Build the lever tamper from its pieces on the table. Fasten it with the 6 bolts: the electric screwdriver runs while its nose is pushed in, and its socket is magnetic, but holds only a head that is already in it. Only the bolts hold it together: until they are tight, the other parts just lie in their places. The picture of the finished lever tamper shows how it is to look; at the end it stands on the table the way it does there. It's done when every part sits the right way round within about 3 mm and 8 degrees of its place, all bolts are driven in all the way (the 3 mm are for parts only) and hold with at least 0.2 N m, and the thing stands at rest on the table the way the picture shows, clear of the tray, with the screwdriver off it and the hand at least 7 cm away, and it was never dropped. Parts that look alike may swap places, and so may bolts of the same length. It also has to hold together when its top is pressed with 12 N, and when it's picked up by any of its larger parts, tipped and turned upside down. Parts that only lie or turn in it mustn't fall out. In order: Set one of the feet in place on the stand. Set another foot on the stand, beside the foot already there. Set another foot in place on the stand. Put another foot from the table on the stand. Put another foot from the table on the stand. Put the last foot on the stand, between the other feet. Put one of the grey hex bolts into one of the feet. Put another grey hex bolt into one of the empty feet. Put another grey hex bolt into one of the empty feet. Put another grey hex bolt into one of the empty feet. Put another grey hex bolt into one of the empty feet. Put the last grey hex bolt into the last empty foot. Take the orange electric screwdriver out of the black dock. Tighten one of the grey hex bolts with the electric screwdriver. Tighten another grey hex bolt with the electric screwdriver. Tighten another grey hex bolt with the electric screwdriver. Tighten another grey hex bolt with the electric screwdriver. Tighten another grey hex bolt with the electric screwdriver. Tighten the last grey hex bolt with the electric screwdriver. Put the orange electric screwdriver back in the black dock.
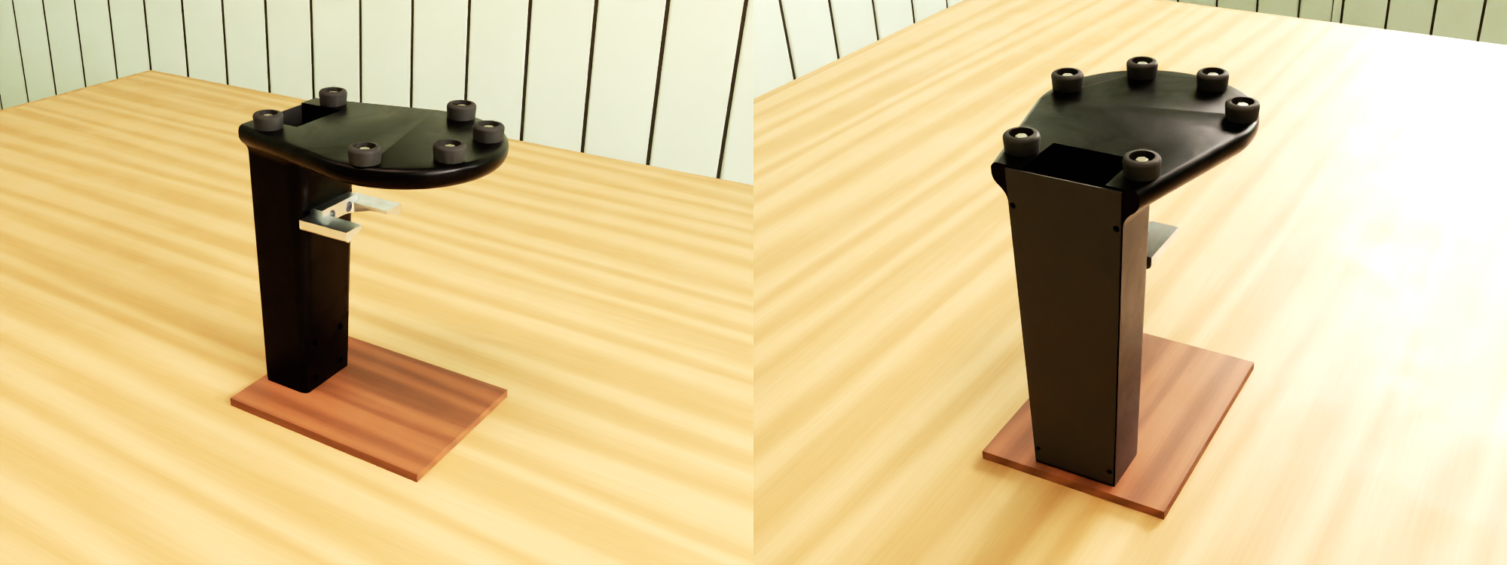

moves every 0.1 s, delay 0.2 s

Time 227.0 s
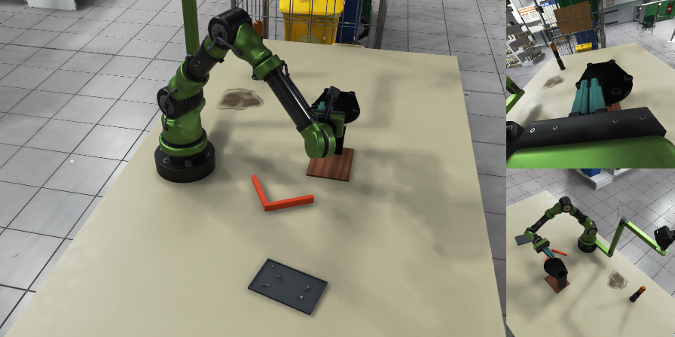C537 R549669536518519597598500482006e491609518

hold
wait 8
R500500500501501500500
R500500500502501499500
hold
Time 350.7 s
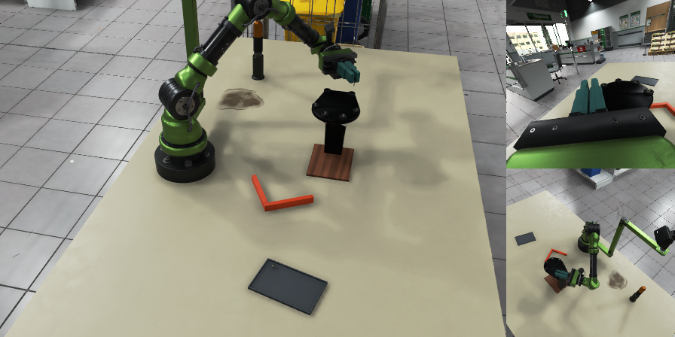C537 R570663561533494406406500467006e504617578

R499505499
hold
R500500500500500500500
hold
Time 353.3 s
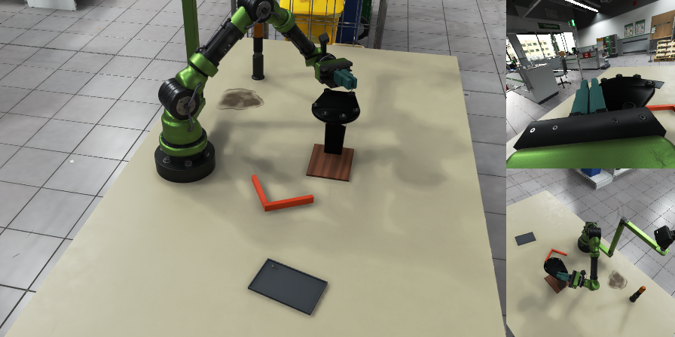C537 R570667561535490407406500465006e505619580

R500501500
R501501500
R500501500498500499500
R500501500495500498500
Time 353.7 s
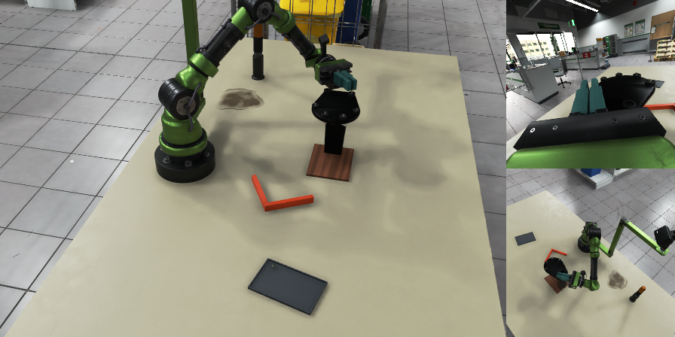C537 R570668561535490407406500465006e505620580

R500500500497499499500
R501500500502497501500e496495499
R501500500505498502500
R500500500506500502500
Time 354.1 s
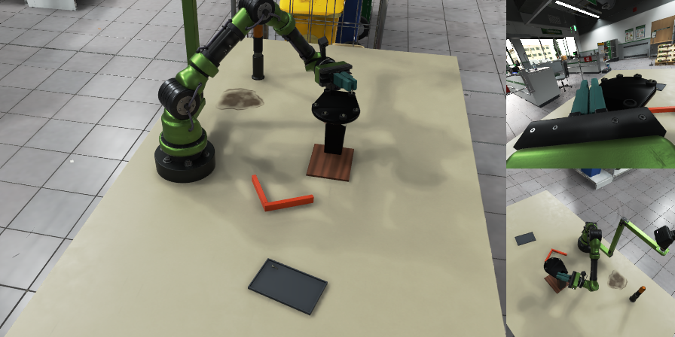C537 R570668561537488408407500463006e505620581

R499501499505503502500
R498501500502505501500
R498501500498504499500
R499501500495502498500
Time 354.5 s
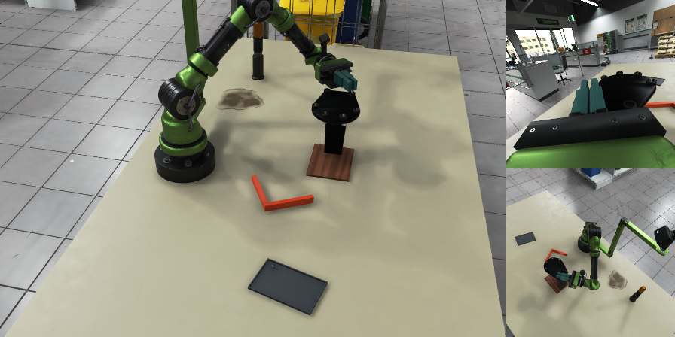C537 R570668561534494406406500466006e505619580

R500501499496500499500
R501500499499497500500
R500500500501497500500
hold
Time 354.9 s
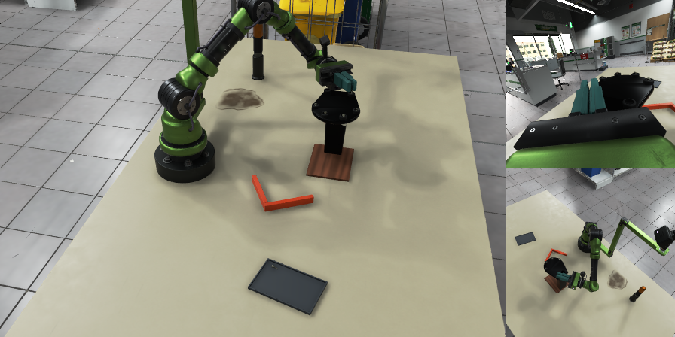C537 R570668561534489406406499466006e505620581

R500500500
hold
hold
hold
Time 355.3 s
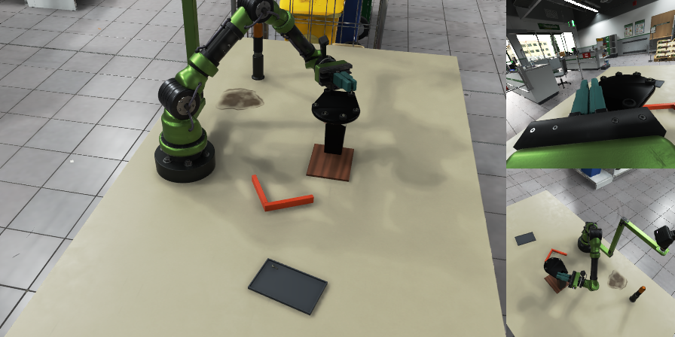C537 R570668561535490407406500465006e505620581

hold
hold
hold
hold
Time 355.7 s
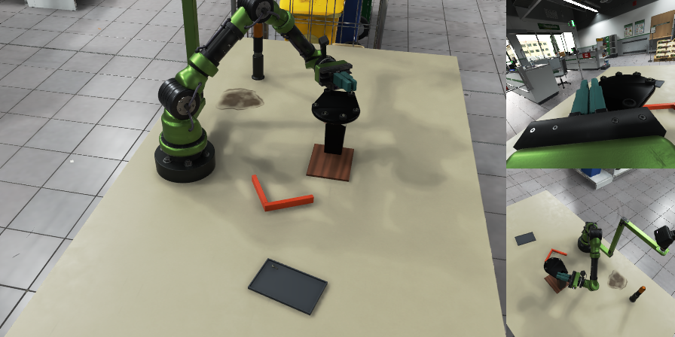C537 R570668561535490407406500465006e505620581

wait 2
R500502500501499501500
R500503501
R500502501501499500500
hold
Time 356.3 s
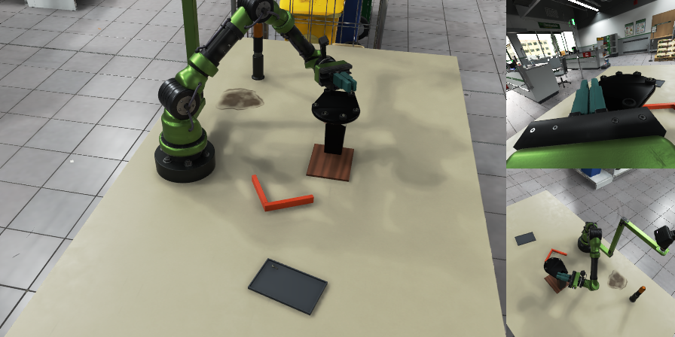C537 R570669561536491407407499464006e505620581

R500500500
hold
hold
hold
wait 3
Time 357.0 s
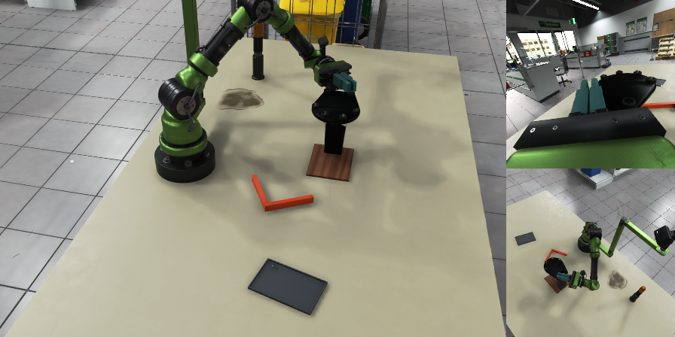C537 R570669561536492407407500464006e505620580

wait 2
R501500500499500500500
R501500500498499499500
R500500500
hold
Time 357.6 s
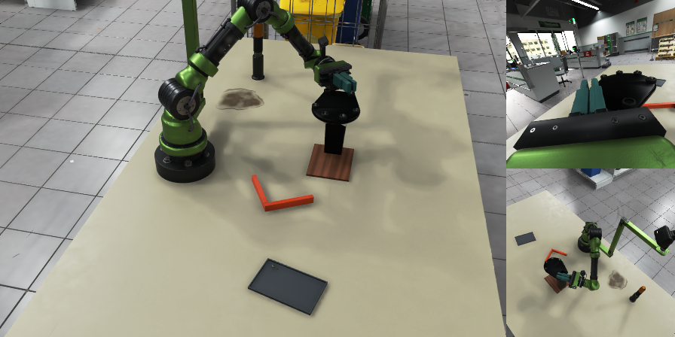C537 R570669561536491407407500464006e505620581

hold
hold
hold
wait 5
R500500500500500500515
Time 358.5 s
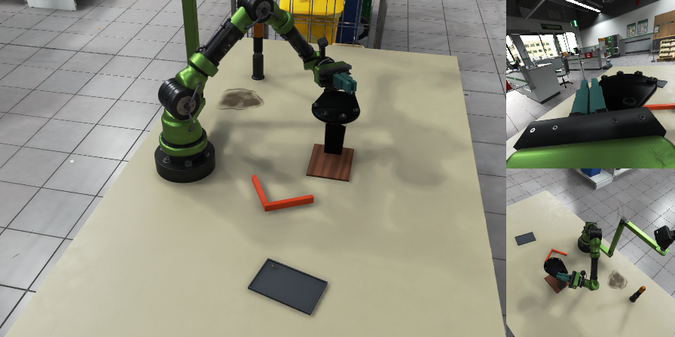C537 R570669561537490408407500463006e505620581

R500500500500500500514
hold
hold
hold
hold
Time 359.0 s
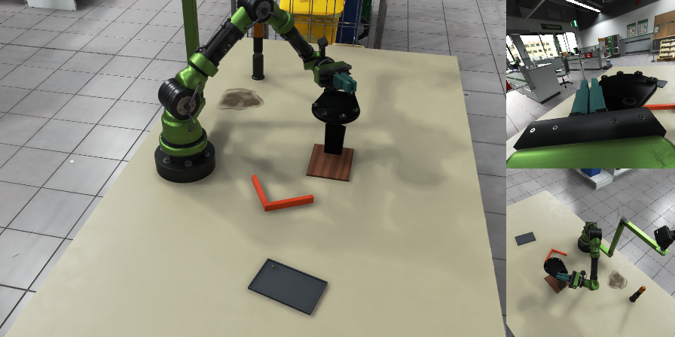C537 R570669561537490408407500463016e505620581

hold
hold
hold
hold
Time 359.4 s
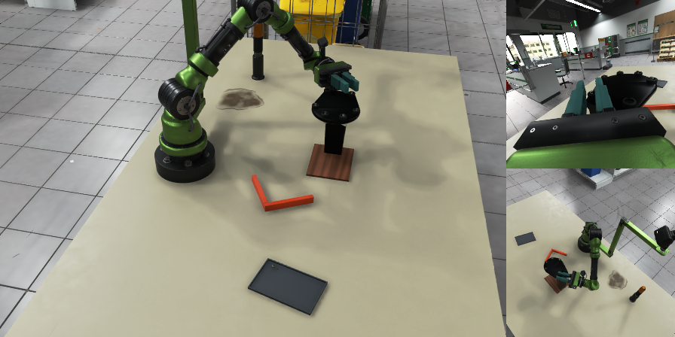C537 R570669561537490408407500463020e505620581

hold
hold
hold
hold
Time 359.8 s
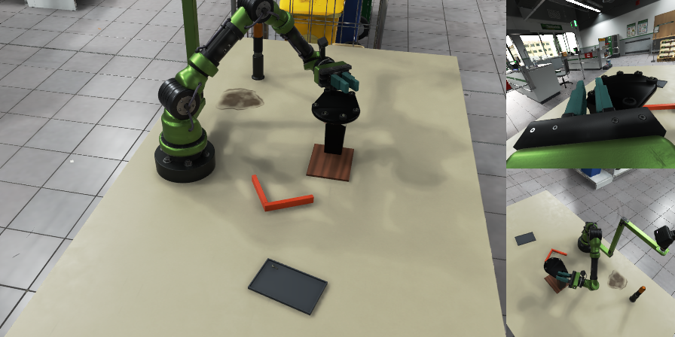C537 R570669561537490408407500463020e505620581

hold
hold
hold
hold
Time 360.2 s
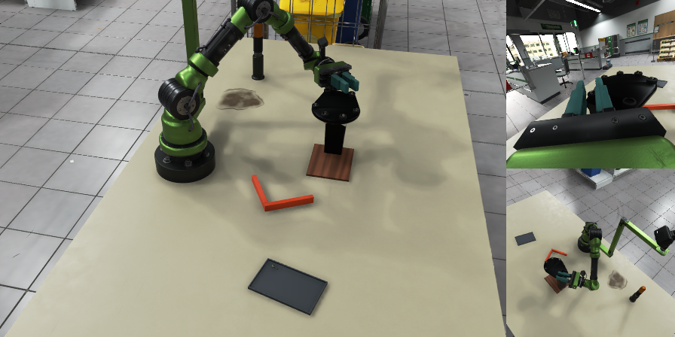C537 R570669561537490408407500463020e505620581

hold
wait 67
R500499500
R500497500
R500493500501501501500
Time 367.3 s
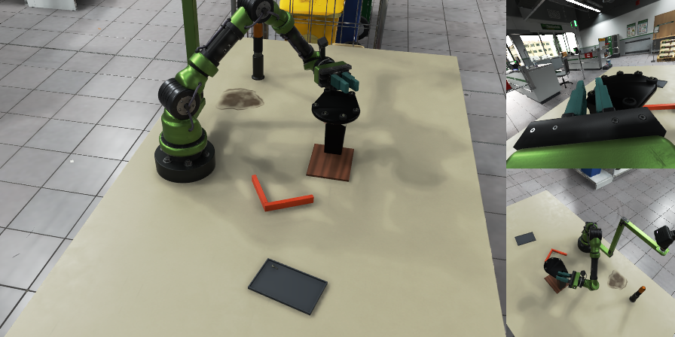C537 R570669561537490408407500463020e505620581

R500488500503501502500
R498485496509503503500
R494486488517506505500
R488489478522507507503
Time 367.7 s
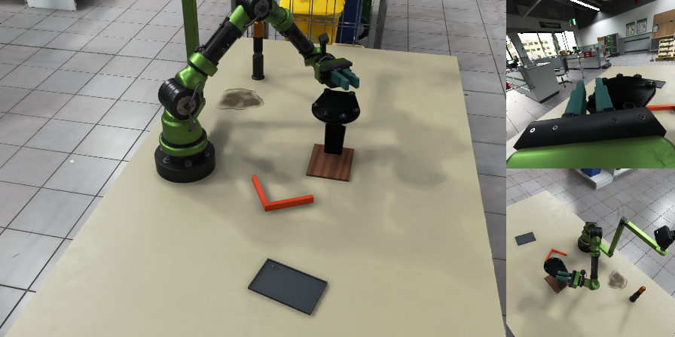C537 R570665561536494407407499464020e502616578

R483490469523506507500
R479492464522505506505e474472457
R477495461519506505500
R477499459517506504500
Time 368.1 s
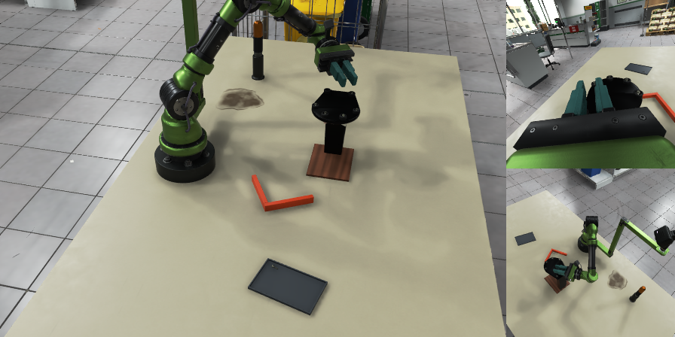C537 R564660550526527407404500473025e494604561

R480503457516506503500
R481507456514507502503
R480510457514508502500
R479513458514508502500
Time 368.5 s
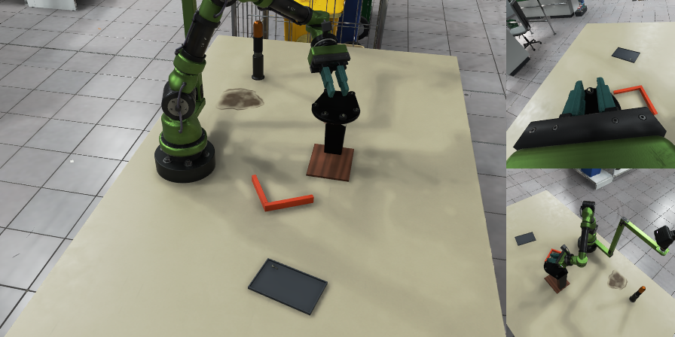C537 R555660532516551415402500482028e481597551

R479516459513508501500
R480518459513509501500
R481519460513509500500
R480520461513509500504
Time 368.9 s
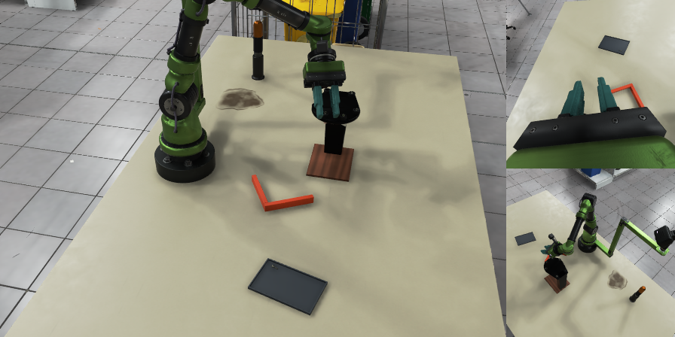C537 R546667513504567426400500494028e474595546

R478521461514510499500
R479522461514510499500
R481523462513509498500
R482524463513509498500
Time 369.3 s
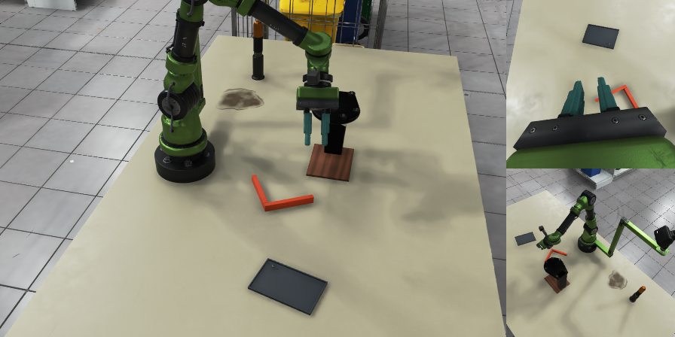C537 R538676496495581442400500509032e472595542

R482525465513510498500
R482525466513510497500
R483526465512509496500
R484528466512509496503
